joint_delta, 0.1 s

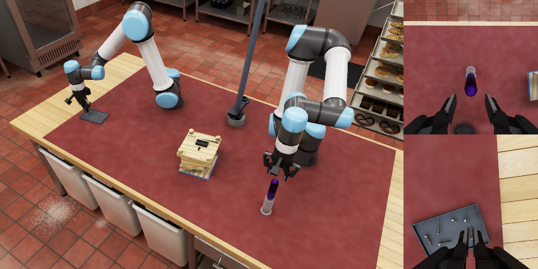R joints -60 16 120 136 89 -52, 425 -772 51, 1 1 -100, -13 -99 -1, 7. L joints -14 -13 114 101 90 -13, 469 382 265, 1 0 -100, 0 -100 0, 50. Camera 1221 484 1143, -62 -36 -70, -52 85 2

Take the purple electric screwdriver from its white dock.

R501504508518500501501
